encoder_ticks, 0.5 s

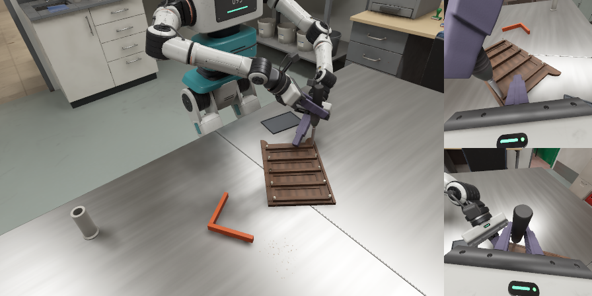R joints 93 37 -108 83 -59 26 -34, 628 -48 164, 39 67 -63, 87 -50 0, 31. L joints 59 15 -78 62 -79 33 -49, 588 -104 37, 25 -78 -57, -95 -30 0, 0. Torso joints 337. Base. Camera 1119 -747 703, -65 41 -64, 58 81 -8
3103,2465,818,2988,1378,2347,1662,31,2718,2215,1164,2759,1145,2428,1486,0,337,0,0,2048

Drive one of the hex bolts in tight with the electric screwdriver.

3091,2462,820,2979,1380,2349,1653,0,2716,2208,1159,2744,1144,2436,1484,0,337,0,0,2048
